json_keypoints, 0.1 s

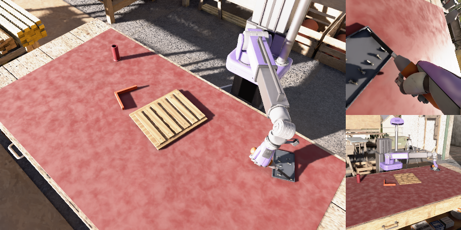R 675 398 22, -30 -39 -87, 88 25 -41, 0, tips 37 65 102, 19 31 73, 5 29 74, -8 26 69, -20 27 69. Base. Camera 1391 502 1092, -48 -41 -77, -64 77 0
{"arm": {"points": [710.7, 444.1, 126.9, 666.1, 395.1, 26.3, 683.7, 400.1, 18.1], "thumb": [36.9, 65.3, 101.7], "index": [19.1, 31.4, 73.4], "middle": [5.1, 28.7, 73.9], "ring": [-8.0, 25.8, 69.1], "little": [-20.2, 27.2, 69.2]}, "base": [0.0, 0.0, 0.000]}

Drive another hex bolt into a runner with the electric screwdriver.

{"arm": {"points": [708.4, 450.3, 126.7, 666.0, 400.1, 25.9, 683.7, 405.1, 17.9], "thumb": [35.1, 70.4, 98.8], "index": [19.4, 30.4, 60.5], "middle": [4.8, 28.7, 71.9], "ring": [-9.0, 28.8, 52.1], "little": [-18.1, 27.2, 51.2]}, "base": [0.1, 0.1, 0.000]}
